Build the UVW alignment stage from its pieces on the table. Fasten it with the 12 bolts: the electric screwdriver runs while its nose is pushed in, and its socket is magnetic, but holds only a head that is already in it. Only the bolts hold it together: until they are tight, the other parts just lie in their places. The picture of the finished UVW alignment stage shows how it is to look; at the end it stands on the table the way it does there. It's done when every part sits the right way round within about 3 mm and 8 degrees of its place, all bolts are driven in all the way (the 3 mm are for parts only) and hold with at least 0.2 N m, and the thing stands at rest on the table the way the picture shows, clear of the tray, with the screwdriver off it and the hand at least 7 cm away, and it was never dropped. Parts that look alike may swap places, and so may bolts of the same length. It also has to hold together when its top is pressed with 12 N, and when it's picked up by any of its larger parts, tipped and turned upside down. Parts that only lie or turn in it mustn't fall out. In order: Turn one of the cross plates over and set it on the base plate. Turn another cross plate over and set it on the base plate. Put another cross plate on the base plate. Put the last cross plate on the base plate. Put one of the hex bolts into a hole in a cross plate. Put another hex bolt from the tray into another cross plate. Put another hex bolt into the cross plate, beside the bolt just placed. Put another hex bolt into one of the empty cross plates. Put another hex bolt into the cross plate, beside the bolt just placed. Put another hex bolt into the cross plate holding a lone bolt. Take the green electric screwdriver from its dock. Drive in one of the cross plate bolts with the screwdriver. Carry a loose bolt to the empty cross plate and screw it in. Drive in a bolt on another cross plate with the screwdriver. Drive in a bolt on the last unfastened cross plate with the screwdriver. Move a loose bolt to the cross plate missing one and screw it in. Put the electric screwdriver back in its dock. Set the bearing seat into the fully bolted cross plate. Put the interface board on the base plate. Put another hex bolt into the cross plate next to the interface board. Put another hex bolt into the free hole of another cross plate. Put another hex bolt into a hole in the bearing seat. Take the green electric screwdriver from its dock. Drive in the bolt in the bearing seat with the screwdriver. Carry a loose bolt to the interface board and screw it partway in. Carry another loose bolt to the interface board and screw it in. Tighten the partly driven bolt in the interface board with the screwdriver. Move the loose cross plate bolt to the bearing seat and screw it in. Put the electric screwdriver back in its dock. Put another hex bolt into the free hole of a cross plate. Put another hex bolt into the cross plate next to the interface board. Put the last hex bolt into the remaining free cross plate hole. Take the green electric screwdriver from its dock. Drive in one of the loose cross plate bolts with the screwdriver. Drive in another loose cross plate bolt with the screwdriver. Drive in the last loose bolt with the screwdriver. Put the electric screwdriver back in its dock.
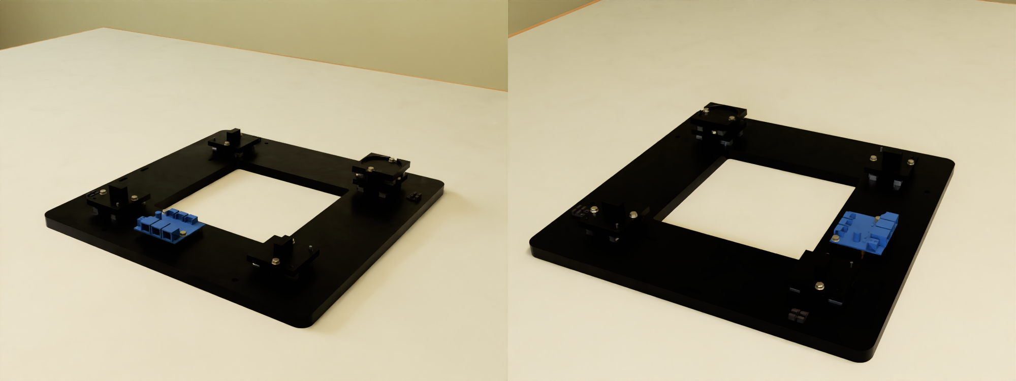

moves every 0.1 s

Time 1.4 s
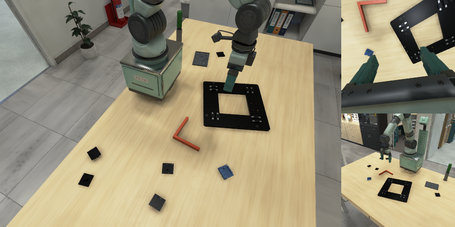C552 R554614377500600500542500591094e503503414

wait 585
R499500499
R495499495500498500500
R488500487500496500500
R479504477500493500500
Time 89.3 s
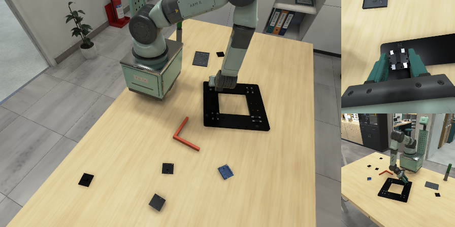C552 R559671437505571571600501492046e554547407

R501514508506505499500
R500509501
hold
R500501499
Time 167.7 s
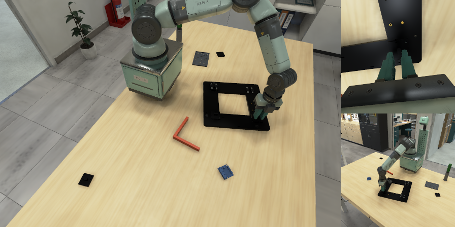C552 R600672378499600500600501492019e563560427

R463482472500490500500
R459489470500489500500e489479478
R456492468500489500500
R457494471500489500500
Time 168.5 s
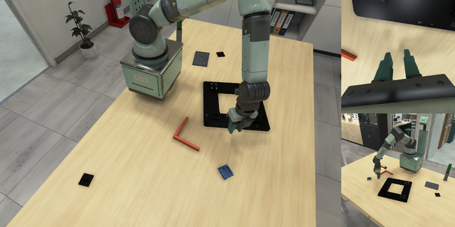C552 R563664355500600500597500524028e550542404

R451496474500489500500
R453498476500490500500
R452498475500490500500e477492471
R451498475500489501500
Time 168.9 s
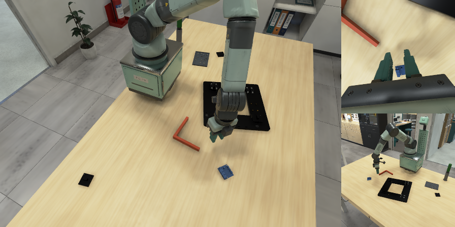C552 R542663344500600500592500539028e539537391

R452497476500489501500
R452498477500489500500
R452500478500490500500
R450500478500490500500
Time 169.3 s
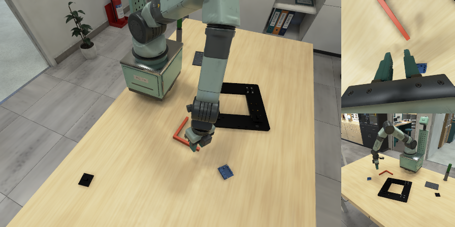C552 R521662334499600500585500553028e526535378

R451500479500489500500
R448499479500489500500
R447499481500489500500
R447499483500490500500
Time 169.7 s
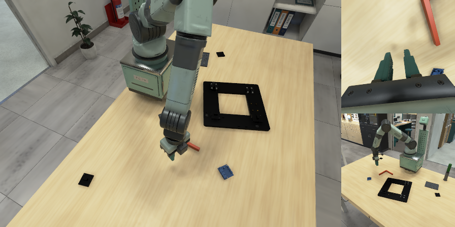C552 R500662326500600500575500566028e511534368

R447501484499490500500
R449503485500489500500e466505483
R446504485500489500500
R449503486500489500500
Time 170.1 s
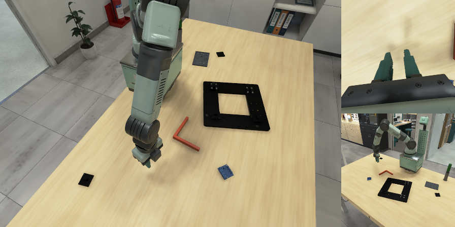C552 R477663320500600500564500577028e495536361

R446502486500489501500
R447502488500489500500
R446503489500490500500
R446505490499490500500
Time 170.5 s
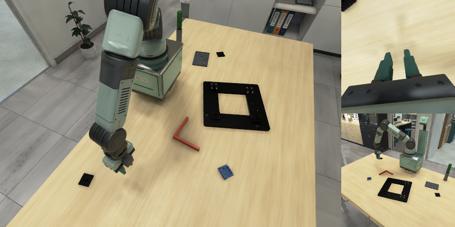C552 R454664315500600500551500586028e478539357

R447506491499489500500
R446505492500489500500e465514494
R448507494500489500500
R450509495500489500500
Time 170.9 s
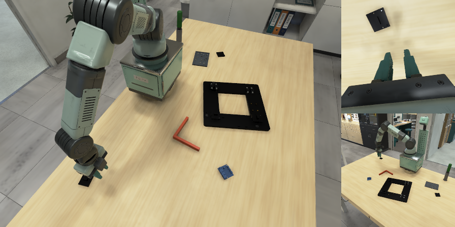C552 R432666312500600500536500593028e462545354

R453513496500490501500
R462515496499492501500
R476514498499495500500
R488511499
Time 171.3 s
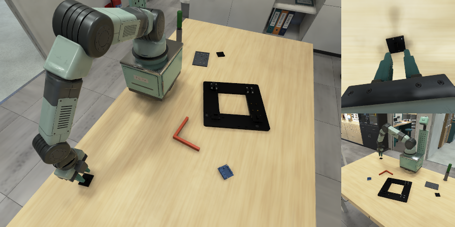C552 R415672311500600500524500597028e450553354

R497506500
hold
R500500500
hold
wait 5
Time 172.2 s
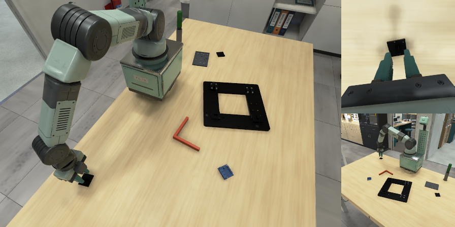C552 R415674311500600500524500597028e449554353

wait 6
R500505500
R500514499
R500517498
R500515499
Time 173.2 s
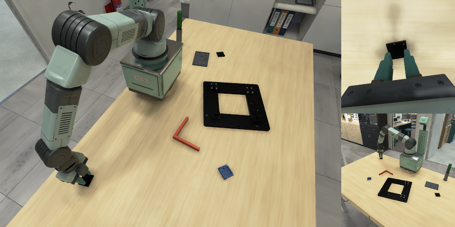C552 R415678311500600500524500597028e448558352

R500511499
R500508499
R501505500
hold
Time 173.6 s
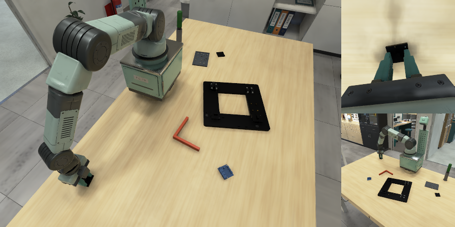C552 R415682311500600500524500597028e447560351

hold
R500500499500500500472
hold
R500500500
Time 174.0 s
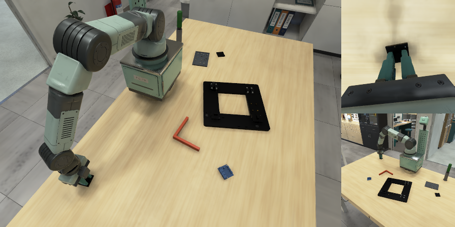C552 R415682310500600500524500597011e448561351

hold
hold
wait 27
R500499500
R500494500
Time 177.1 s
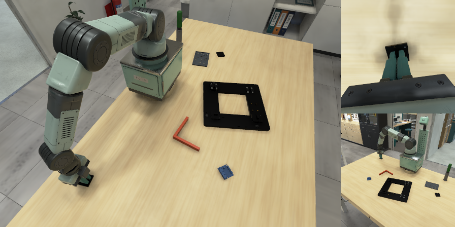C552 R415682311500600500524500597007e448561351

R500487500
R511480501
R525476504501499500500
R539477508
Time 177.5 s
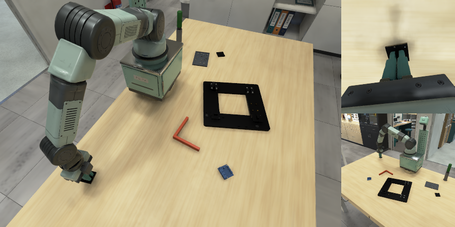C552 R422673311500600500524500597007e452553353

R547483512500499500500e533473505
R551488513500499500500
R552490514
R551490515501499500500
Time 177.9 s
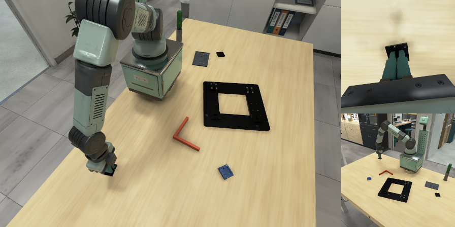C552 R443668317500600500523500597007e466542355

R551491516
R552493517500499500500
R552495517
R551495519500499499500
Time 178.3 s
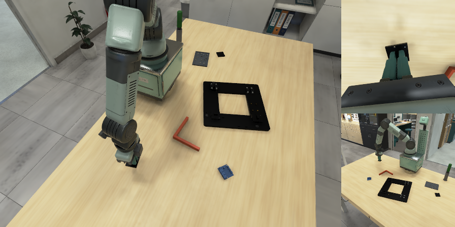C552 R466665324500600500521500598007e480535359

R550495521
R549496522500499500500
R549497522500498500500
R549498523
